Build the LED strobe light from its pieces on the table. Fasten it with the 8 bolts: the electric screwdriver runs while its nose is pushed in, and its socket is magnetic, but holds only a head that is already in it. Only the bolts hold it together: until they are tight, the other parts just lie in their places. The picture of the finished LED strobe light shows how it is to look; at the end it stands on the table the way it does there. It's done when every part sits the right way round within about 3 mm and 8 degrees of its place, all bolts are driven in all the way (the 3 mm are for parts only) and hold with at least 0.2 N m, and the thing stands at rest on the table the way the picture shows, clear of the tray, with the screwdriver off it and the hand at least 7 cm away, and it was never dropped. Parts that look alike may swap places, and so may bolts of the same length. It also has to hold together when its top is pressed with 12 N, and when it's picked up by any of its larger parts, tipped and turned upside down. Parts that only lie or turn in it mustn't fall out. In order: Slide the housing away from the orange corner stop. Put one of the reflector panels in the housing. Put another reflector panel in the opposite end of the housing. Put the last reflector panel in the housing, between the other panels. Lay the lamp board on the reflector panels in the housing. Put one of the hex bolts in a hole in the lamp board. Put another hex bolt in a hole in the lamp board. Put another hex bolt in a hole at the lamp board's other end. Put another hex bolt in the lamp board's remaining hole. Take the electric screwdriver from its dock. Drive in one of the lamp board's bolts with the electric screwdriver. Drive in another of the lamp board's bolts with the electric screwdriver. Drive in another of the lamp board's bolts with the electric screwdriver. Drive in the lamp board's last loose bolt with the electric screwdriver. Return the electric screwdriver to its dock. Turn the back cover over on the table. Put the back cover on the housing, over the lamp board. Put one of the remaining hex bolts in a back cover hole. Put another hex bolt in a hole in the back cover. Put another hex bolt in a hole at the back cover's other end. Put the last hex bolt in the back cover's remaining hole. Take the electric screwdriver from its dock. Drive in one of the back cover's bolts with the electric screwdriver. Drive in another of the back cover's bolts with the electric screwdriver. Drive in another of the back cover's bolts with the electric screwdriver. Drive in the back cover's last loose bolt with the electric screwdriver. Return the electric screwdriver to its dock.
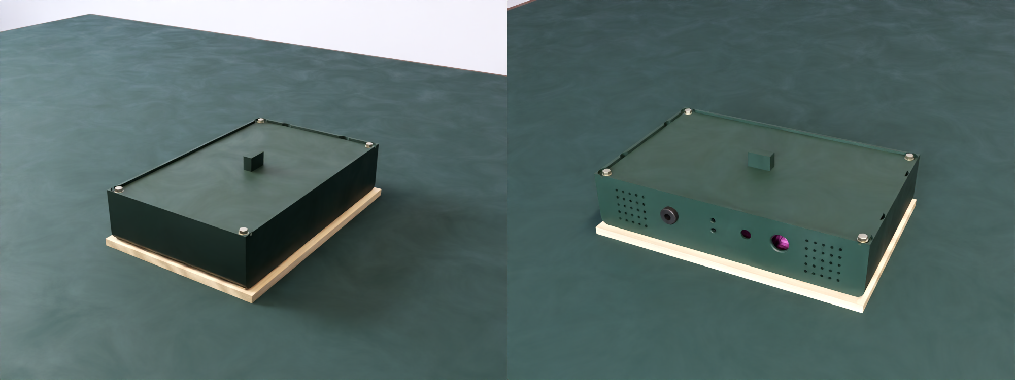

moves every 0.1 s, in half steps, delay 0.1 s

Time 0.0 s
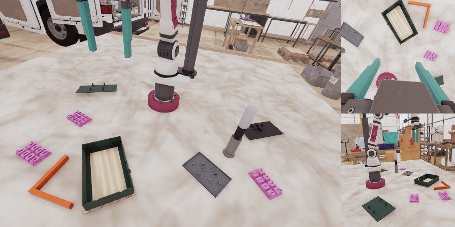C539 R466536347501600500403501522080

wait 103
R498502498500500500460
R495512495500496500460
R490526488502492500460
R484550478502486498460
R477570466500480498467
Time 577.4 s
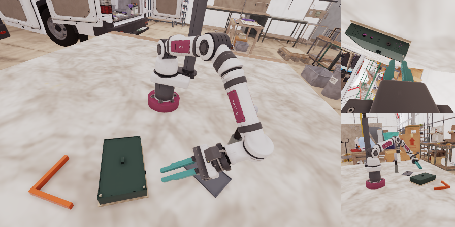C539 R505604311418557498525531408014

R572510534543466454500
R576516537537464451500
R578522538534464450500
R582526537528462447500
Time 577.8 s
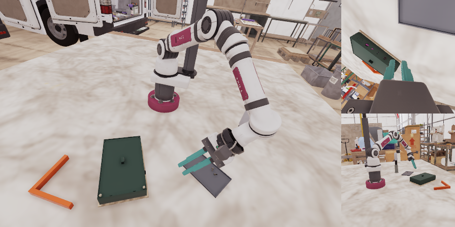C539 R520607318440580500558542430014

R584530539520460445500
R583532541514462446500
R580532538507466448500
R573534531500470455500
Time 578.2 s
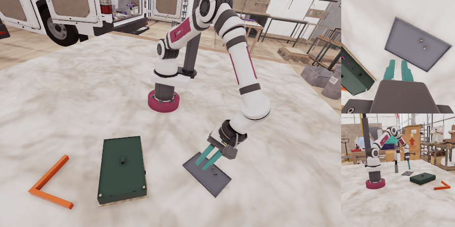C539 R537613326473596499586524455014

R561534522496478464500
R543530511495486474500
R526522502498492483500
R513516497498496491500
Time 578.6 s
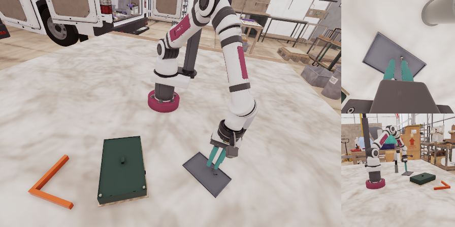C539 R547619330495600495595503468014

R505510497
hold
hold
hold
hold
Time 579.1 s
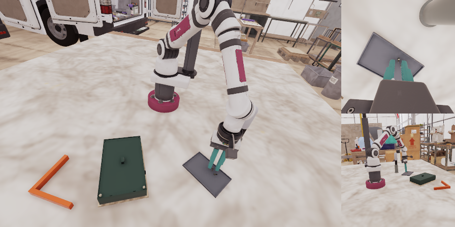C539 R549621329497600494595501469014

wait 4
R500502498500500500496
R500506498
R500510500
R500514500
R500514500
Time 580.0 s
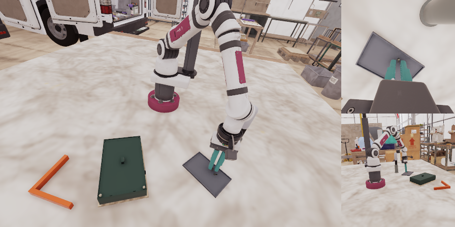C539 R549622329497600494595501469010

R500512500
R500510500
hold
R500504500
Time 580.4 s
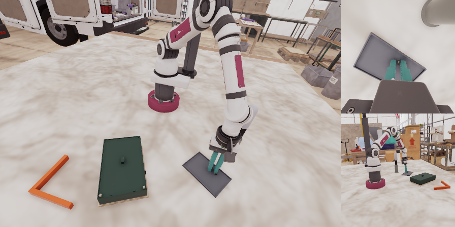C539 R549625329497600494595501469010

hold
R500504500500500500490
hold
hold
hold
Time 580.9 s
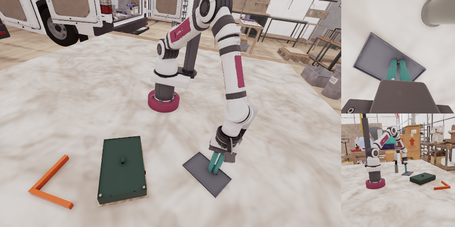C539 R549625329497600494595501469006

R500502502
R500498500
R500492500
R500482500
R502480500
R502484500
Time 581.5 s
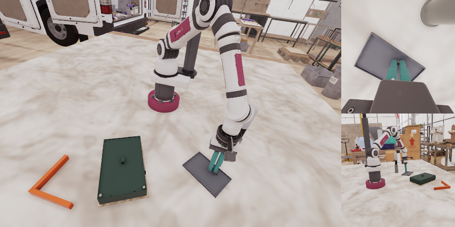C539 R549623329497600494595501469006

R502492500
R500496500
hold
hold
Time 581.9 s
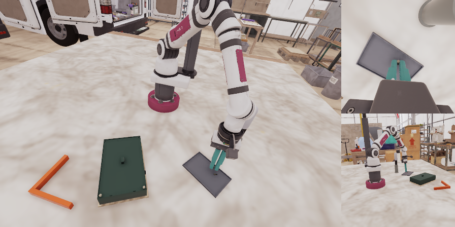C539 R549621329497600494595501469006

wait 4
R500500500500504500500
R500500500500514500500
R500500500500526498500
R498500502502544498500
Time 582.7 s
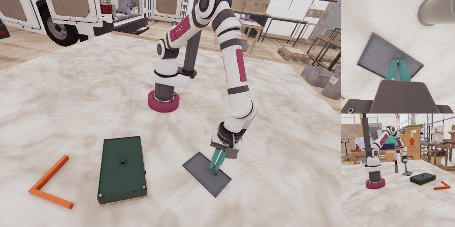C539 R549621329497600494594501465006

R497502503502558498500
R497502503502564498500
R497502503500566498500
R495502503502566498500
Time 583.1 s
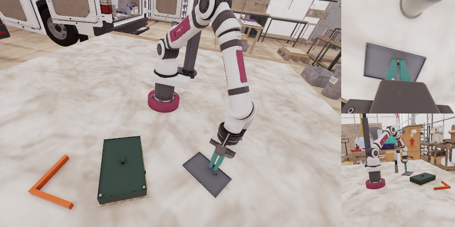C539 R549621330497600496575500433006

R495502503502566498500
R497500503502566500500
R497500503500566500500
R497502503500564500500
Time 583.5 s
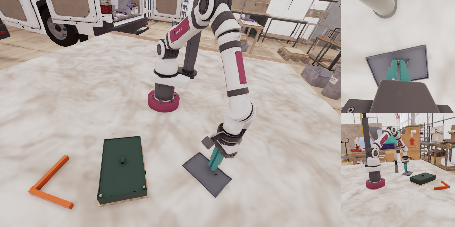C539 R548621331496600500530501405006

R496502501502566500500
R496500501502566500500
R495500503502566502500
R497500503502566502500
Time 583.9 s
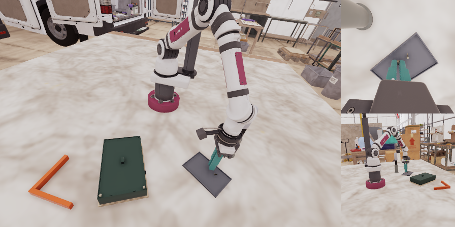C539 R547622331496600502489501401006

R497500503502566502500
R497502503502564502500
R498504502502560502500
R498506502500548502500
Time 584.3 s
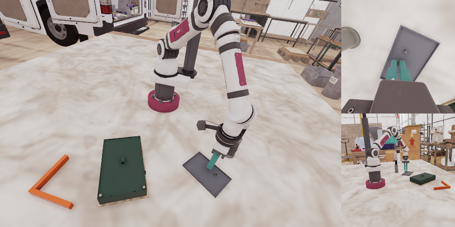C539 R547622332496600504445501417006

R497508503500532502500
R498512502
R500512500500504500500
R500510500
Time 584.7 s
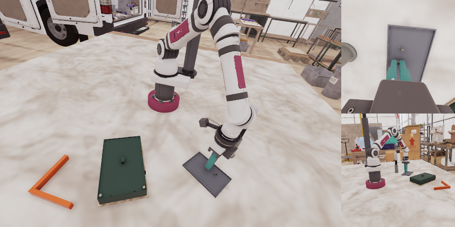C539 R546624332496600506426501433006

R500506500
R500504500
R500502500500500500515
R500502500500500500505
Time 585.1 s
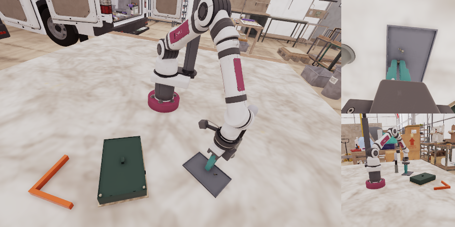C539 R546625332496600506426501433006

hold
hold
hold
hold
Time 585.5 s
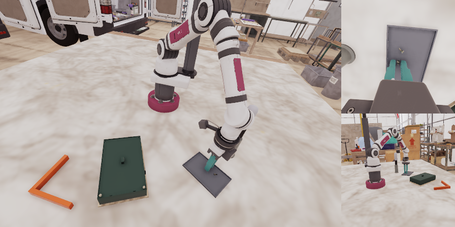C539 R546625332496600505426501433012

R500500500
R500496500
R500490500
R500484500
R500484500
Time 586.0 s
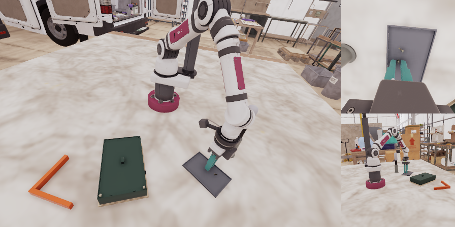C539 R546624332496600505426501433011

R500488500
R500492500
hold
hold
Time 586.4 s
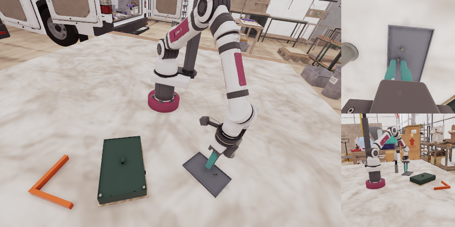C539 R546621332496600505426501433011

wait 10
R500500500500500500503
R502498498500494500500
R503496497498484498500
R502494492497468495500
R503492488495454495500
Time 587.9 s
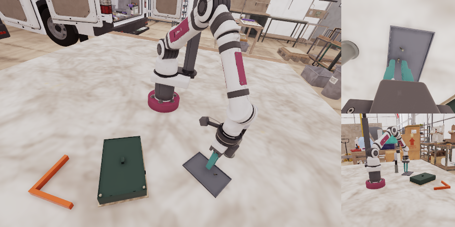C539 R547621331496600505431501427014

R503490484495444493500
R506488483495436493500
R506490483496434491500
R506492483498436491500
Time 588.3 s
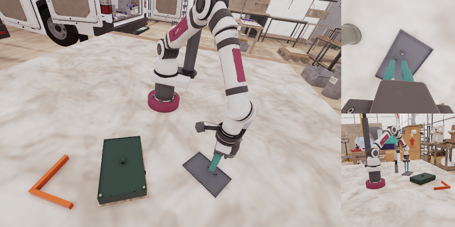C539 R547619328500600501467501406014

R505498485498440491500
R507504487499448494500
R506510491499462494500
R503516495499476496500
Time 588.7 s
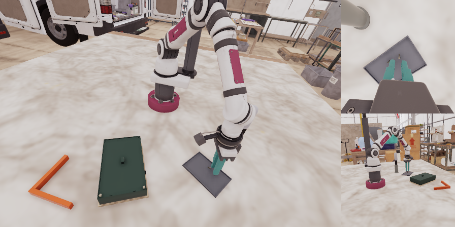C539 R549619325506600502506501400014

R500514498498488498500
R500508498
R500504500
R500502500500500500500
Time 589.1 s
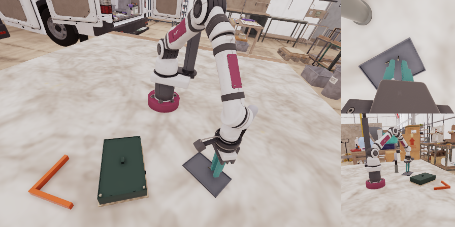C539 R549621325507600502514501401014

hold
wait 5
R500500500500500500496
R500502500
R500506502
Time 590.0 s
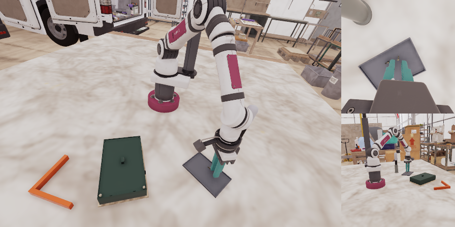C539 R549621325507600502514501401011

R500510502500502500500
R498512500
R498514500500502500500
R500512500
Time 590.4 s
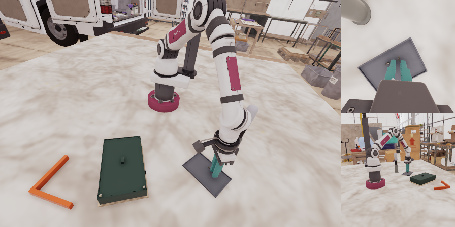C539 R549623325507600502513501401010

R500510500
R500506500
R500504500
R500504500500500500490
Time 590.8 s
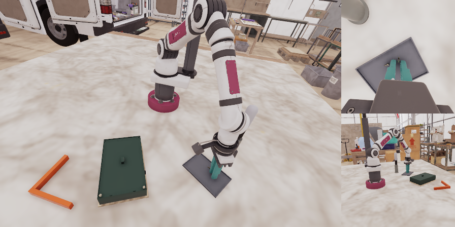C539 R548625325507600502513501401010

hold
hold
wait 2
R500500500
R500496500
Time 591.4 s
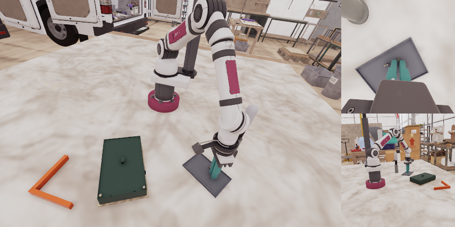C539 R548625325507600502513501401006

R500488500
R500482500
R500482500
R498488500
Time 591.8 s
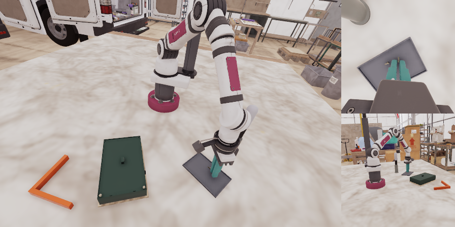C539 R548622325507600501513500401006

R498494502
hold
hold
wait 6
R494498501502506500500
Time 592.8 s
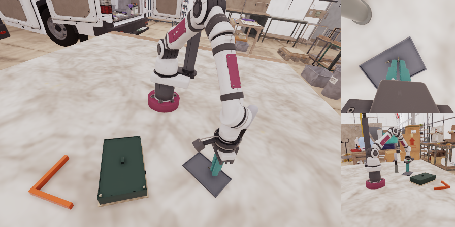C539 R548621325507600502513501401006

R485496503504512499500
R474490507508526500500
R463482510513538499500
R449478515517550498500
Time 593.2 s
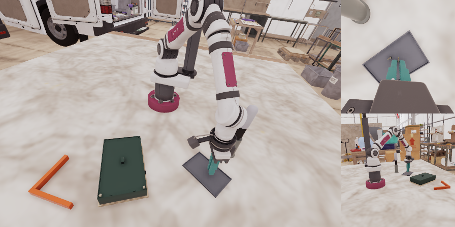C539 R544620326508600504500504400006

R438480519521558498500
R438482523523562497500
R441482524523564497500
R441482524523564497500
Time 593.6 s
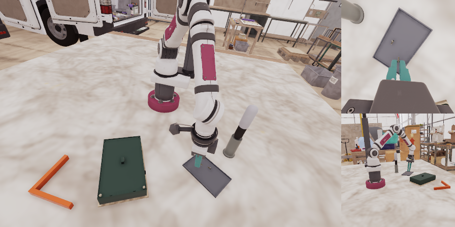C539 R533615330515598514460519410006

R442484522523562497500
R442484520526562495500
R444484520526562495500
R444484520524562493500
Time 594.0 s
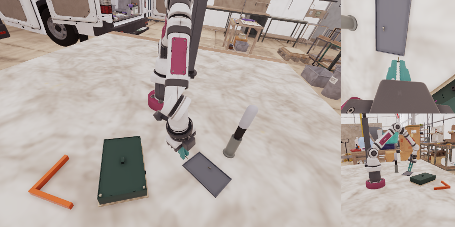C539 R521612334526594521426533441006

R444484520524562493500
R444484520526562492500
R444484520526562492500
R445484519526562492500
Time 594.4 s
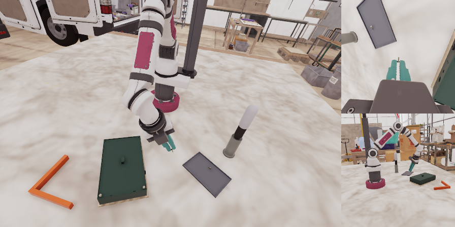C539 R508608339543588521412546491006

R443484516525560489500
R442484514525560487500
R439486515525560487500
R440490513527560488500
